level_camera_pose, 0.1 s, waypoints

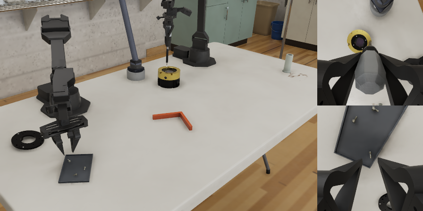R -296 657 956, 0 100 0, -81 0 -58, 30. L 56 454 1698, -1 100 -1, -2 1 100, 33. Camera 703, 1 45 89, 100 -2 0
R426664489500600500419500442030 L514613674499600499498501600033

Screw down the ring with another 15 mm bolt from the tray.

R426664489500600500419500441029 L514613674499600500497500600029
